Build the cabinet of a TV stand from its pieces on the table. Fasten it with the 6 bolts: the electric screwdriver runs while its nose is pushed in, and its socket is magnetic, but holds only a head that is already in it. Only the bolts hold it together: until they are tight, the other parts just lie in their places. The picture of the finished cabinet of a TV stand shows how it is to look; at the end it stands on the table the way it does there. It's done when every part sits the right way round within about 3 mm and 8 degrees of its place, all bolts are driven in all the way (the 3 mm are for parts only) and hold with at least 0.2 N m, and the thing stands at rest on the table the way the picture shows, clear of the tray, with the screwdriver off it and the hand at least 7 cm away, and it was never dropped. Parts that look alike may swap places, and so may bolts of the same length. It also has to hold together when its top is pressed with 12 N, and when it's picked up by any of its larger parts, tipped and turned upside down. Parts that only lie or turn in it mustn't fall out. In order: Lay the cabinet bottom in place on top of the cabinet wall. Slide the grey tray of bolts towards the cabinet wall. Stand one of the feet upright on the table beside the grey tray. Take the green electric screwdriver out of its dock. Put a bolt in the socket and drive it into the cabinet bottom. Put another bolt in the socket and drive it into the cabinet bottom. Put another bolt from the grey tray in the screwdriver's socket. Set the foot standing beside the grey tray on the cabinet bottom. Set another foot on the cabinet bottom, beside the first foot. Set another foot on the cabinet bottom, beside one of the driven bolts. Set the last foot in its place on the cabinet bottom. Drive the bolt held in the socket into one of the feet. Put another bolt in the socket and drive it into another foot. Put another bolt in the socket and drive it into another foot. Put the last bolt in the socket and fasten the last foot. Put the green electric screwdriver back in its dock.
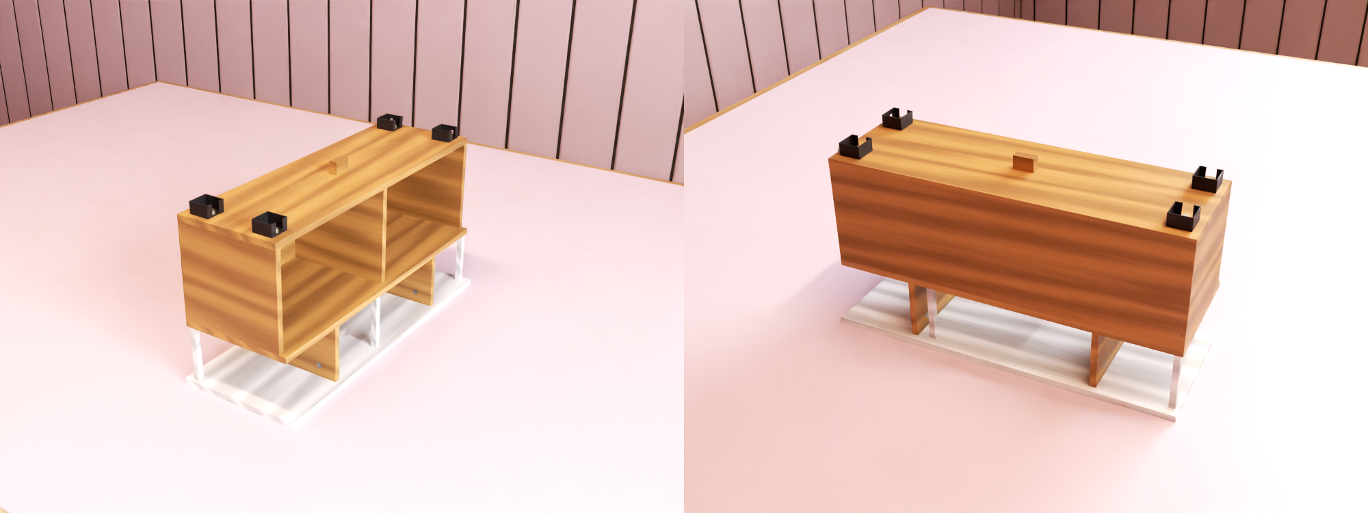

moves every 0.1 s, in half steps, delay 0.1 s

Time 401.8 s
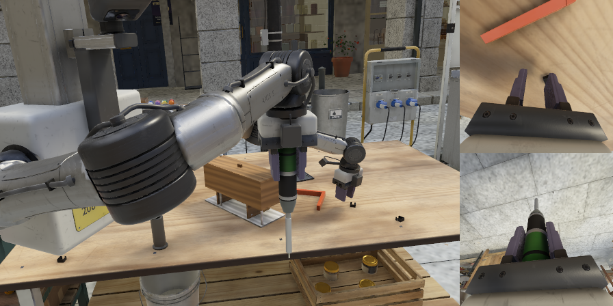C518 R522562410500600500600500505033e474531346 L592646562491599513584500554032e518574551

L511500497503578500500
L511500500503578500500
L511498500504576501500e495490509
L513498498503574500500
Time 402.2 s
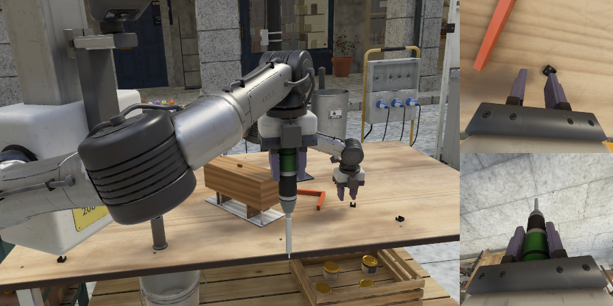C518 R522562410500600500600500505033e474531346 L594646562500598519600500501032e517573553

L514500497503572500500
L511502500504572498500
L511500500503570497500
L511500503501568499500
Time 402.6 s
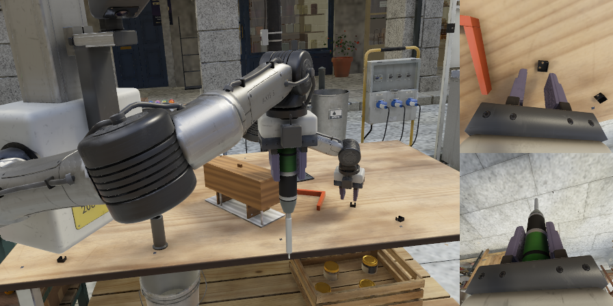C518 R522562410500600500600500505033e474531345 L597646561510598519587500450032e515572555

L513500501501566499500
L511500500503564497500
L511500500503562497500
L510502501501560499500
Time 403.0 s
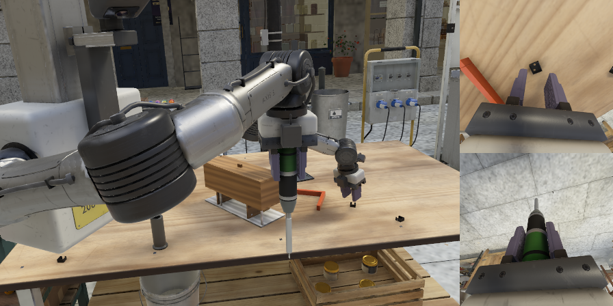C518 R522562410500600500600500505033e474531345 L599646561519597513554500416032e513572558

L510502501500558497500e497496503
L508500500500558497500
L508500500500556497500
L508504500500556497500
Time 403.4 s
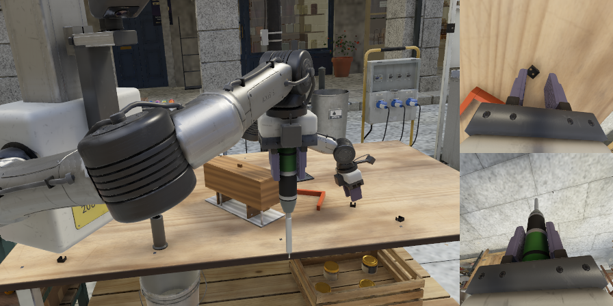C518 R522562410500600500600500505033e474531345 L601647561525597504515500401032e512572558

L510504501500554497500
L509504503500552497500
L506506503500544497500
L504510501500536497500
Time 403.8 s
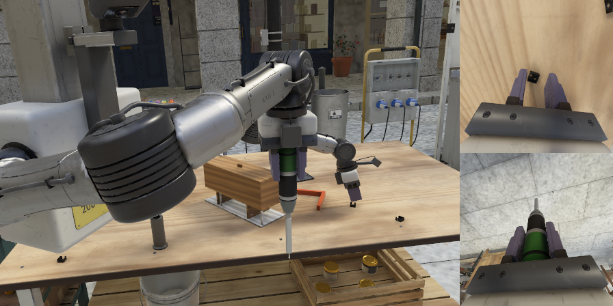C518 R522562410500600500600500505033e474531345 L602647561526596494477500403032e513574557

L503508500501522499500
L500504500500510500500
L500500500
hold
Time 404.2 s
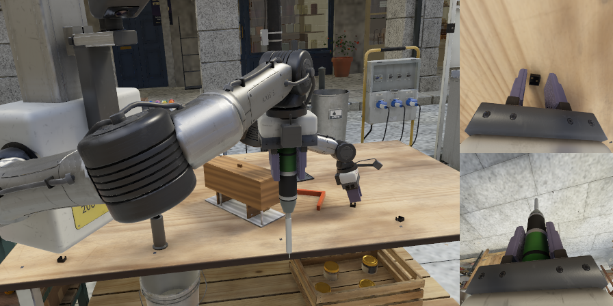C518 R522562410500600500600500505033e474531345 L603649561526596490464500407032e514576555

hold
hold
hold
hold
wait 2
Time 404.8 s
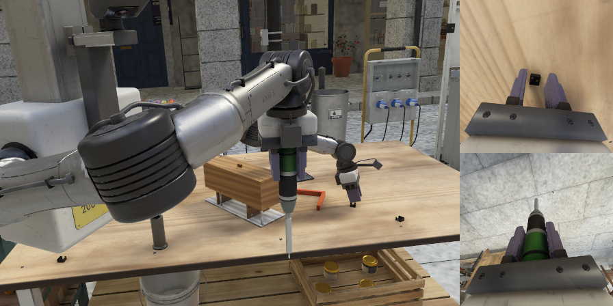C518 R522562410500600500600500505033e474531345 L603649562526596490464500407032e514576555

hold
hold
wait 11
L500502500
L501508499
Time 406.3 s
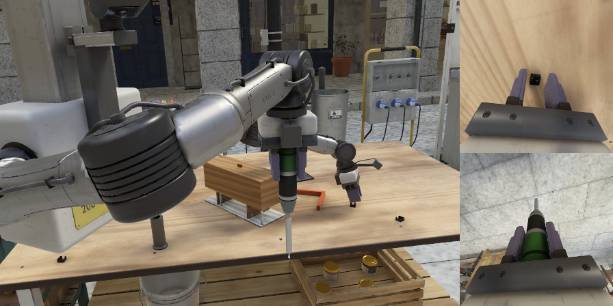C518 R522562410500600500600500505033e474531345 L603649562526596490464500407032e514576555

L501516499
L501520499
L500520500
L500516500
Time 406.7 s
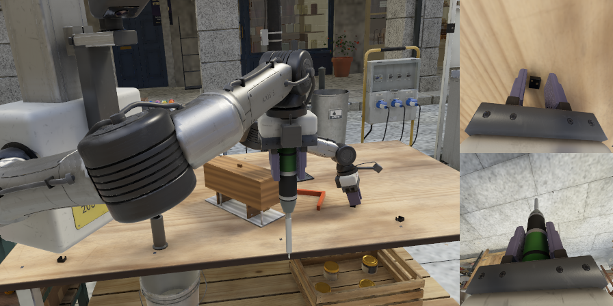C518 R522562410500600500600500505033e474531345 L603652561526596490464500407032e515578554

L500512500
hold
hold
L501498501500500500468
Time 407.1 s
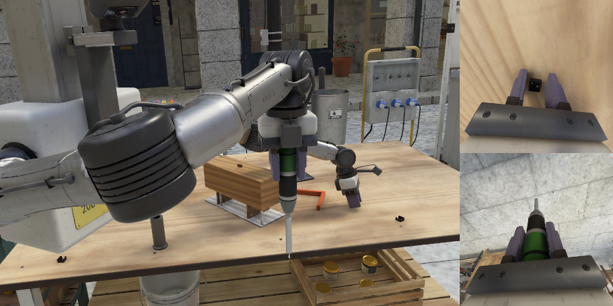C518 R522562410500600500600500505033e474531345 L602654561526596490464500407032e515580552

hold
hold
hold
hold
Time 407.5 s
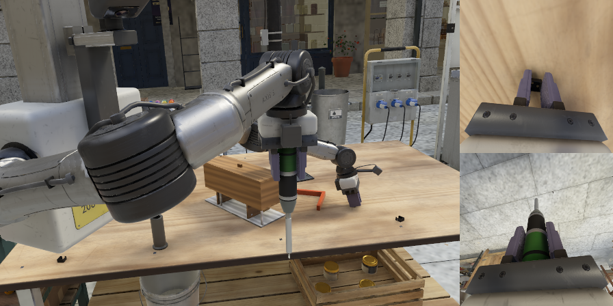C518 R522562410500600500600500505033e474531345 L603654562526596490464500407019e515580552

hold
hold
hold
hold
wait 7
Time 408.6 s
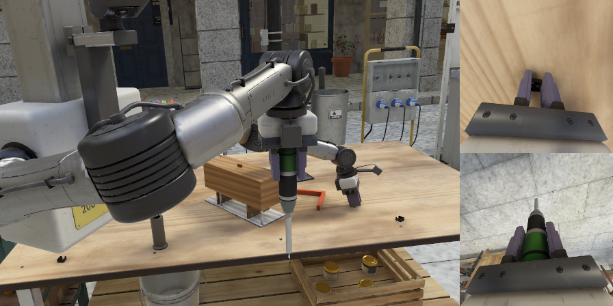C518 R522562410500600500600500505033e474531345 L603654562526596490464500407018e515580552

hold
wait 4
L501488499
L501470499
L494442497
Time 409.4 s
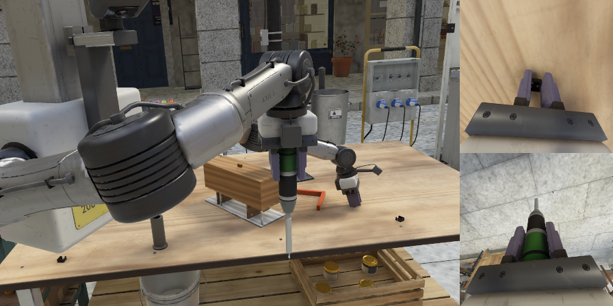C518 R522562410500600500600500505033e474531345 L603653561526596490464500407018e515579553

L483418495500504500500
L464406491500506500500
L447406483500510500500
L430414477499512501500
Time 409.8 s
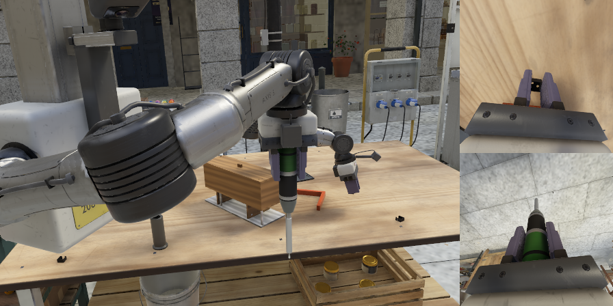C518 R522562410500600500600500505033e474531345 L599638560526596490462501407018e508570563

L420420473499514501500
L413428472499514501500
L409434471499516501500
L406438471499518501500e422464544
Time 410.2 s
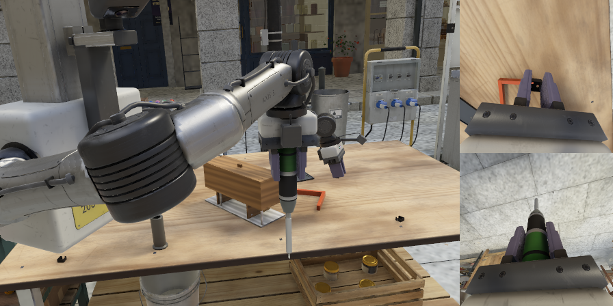C518 R522562410500600500600500505033e474531345 L583621555525596488454501411018e493559576

L402440470499518501500
L400446468499518501500
L400448468499518501500e423474529
L399452470499518501500
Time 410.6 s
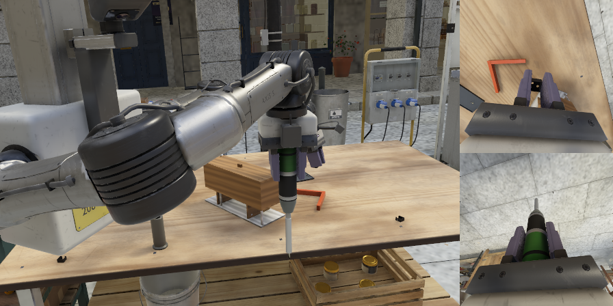C518 R522562410500600500600500505033e474531346 L563609549524596485444501417018e476551584

L396454470499518501500
L393462470500518503500
L392470471499520501500
L393488473499520501500e417484509
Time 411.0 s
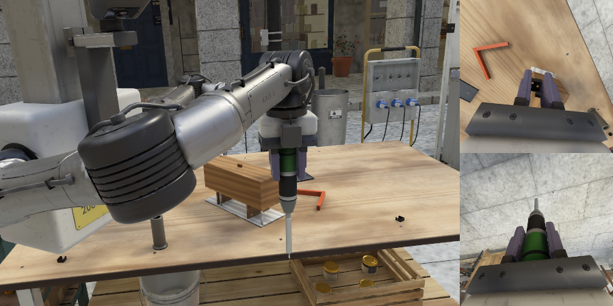C518 R522562410500600500600500505033e474531345 L542599542521596483434501425018e459546588

L396508475499518501500
L419538481499514501500
L450562488499510501500
L479564496e499504501
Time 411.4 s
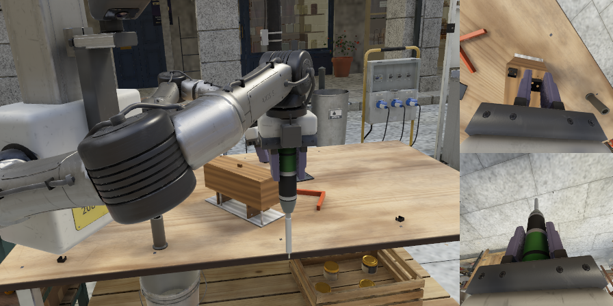C518 R522562410500600500600500505033e474531346 L522601537519596480425501434018e444542589

L494550500
L500530500
hold
hold
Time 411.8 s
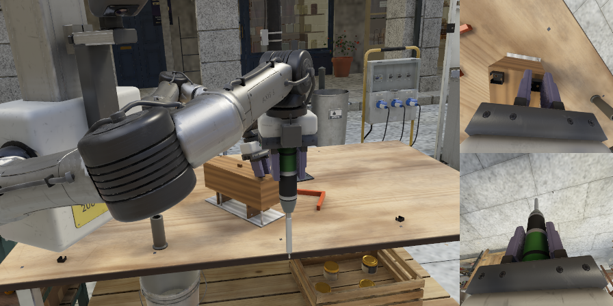C518 R522562410500600500600500505033e474531345 L519612536518596479424500435018e445543589

hold
L500500500
hold
hold
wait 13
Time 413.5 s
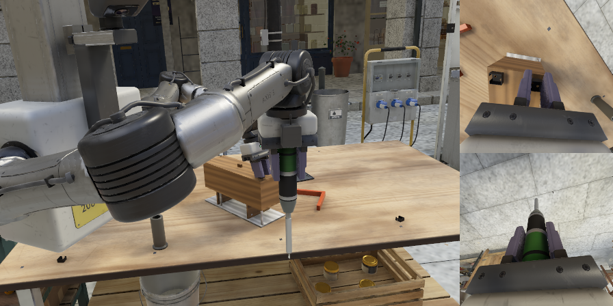C518 R522562410500600500600500505033e474531345 L519612536518596479424500435018e445543589

hold
L500502500
L500504500
L500506500
L500506500
L500506500
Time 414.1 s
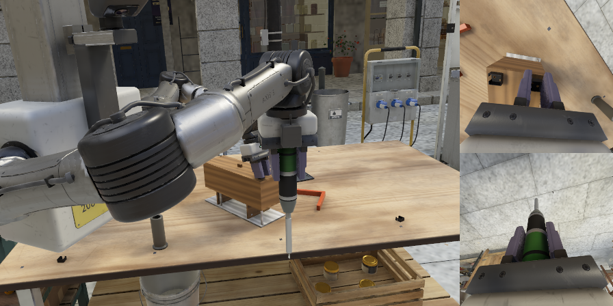C518 R522562410500600500600500505033e474531345 L519613536518596479424500435018e445543589

L500506500
hold
hold
hold
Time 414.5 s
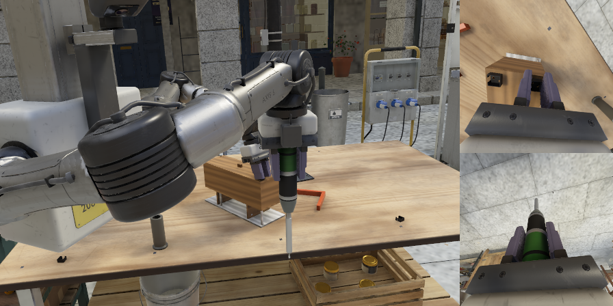C518 R522562410500600500600500505033e474531345 L519613536518596479424500435018e445543589

hold
hold
hold
hold
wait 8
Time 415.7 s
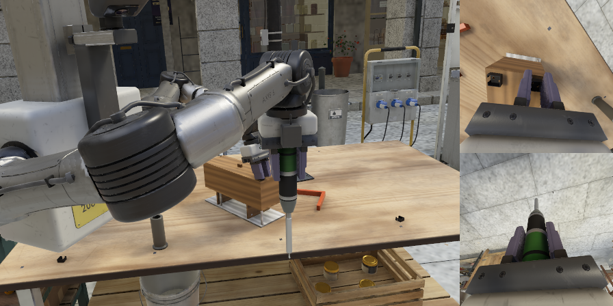C518 R522562410500600500600500505033e474531345 L519613536518596479424500435018e445543589

hold
hold
hold
hold
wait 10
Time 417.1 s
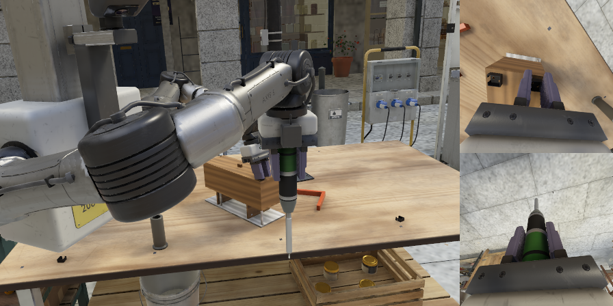C518 R522562410500600500600500505033e474531345 L519613536518596479424500435018e445543589

hold
hold
hold
hold
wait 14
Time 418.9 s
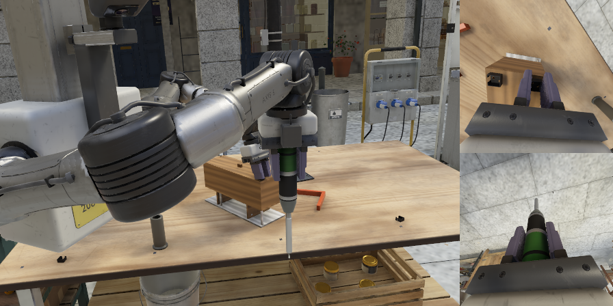C518 R522562410500600500600500505033e474531345 L519613536518596479424500435018e445543589

hold
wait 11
L500502500500500500515
L500502500500500500511
hold
